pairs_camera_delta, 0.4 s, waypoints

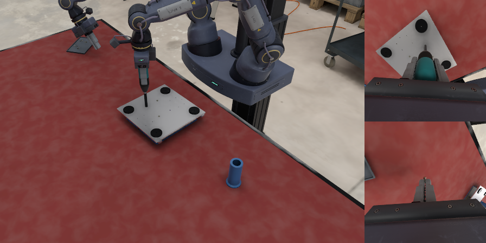R -392 -346 1585, 46 79 41, 85 -25 -47, 2. L -134 -155 1215, 0 74 67, -5 -67 74, 35. Base. Camera 872, 0 -74 -67

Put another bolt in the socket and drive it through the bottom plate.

R: position x=+32 y=+31 z=-42 rotation rx=+4.5 ry=+16.8 rz=+0.4 grip=-2 | L: position x=+0 y=+3 z=+3 rotation rx=+0.1 ry=+0.2 rz=+0.0 grip=-34 | base forward=+0 left=+0 turn_left=+0.0
